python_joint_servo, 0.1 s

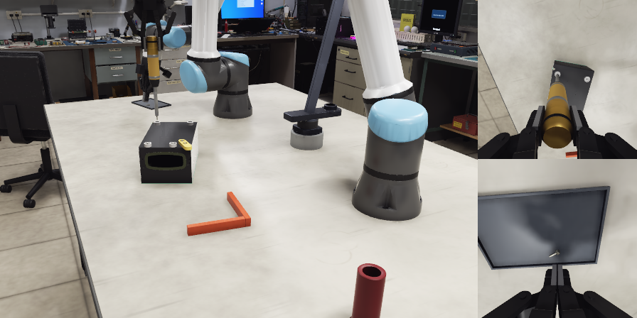R joints -73 -5 147 143 75 -88, 334 -653 46, 24 7 -97, -26 97 1, 0. L joints 41 18 72 90 90 -63, 442 -91 324, 0 0 -100, -97 24 0, 30. Camera 755 1112 471, -40 -84 -36, -91 42 1
right.servo_j([-1.281, -0.087, 2.568, 2.491, 1.310, -1.543])
right.gripper.move(0.000)
left.servo_j([0.718, 0.318, 1.260, 1.576, 1.574, -1.100])
left.gripper.move(0.030)

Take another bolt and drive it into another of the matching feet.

right.servo_j([-1.281, -0.084, 2.569, 2.495, 1.310, -1.543])
left.gripper.move(0.000)
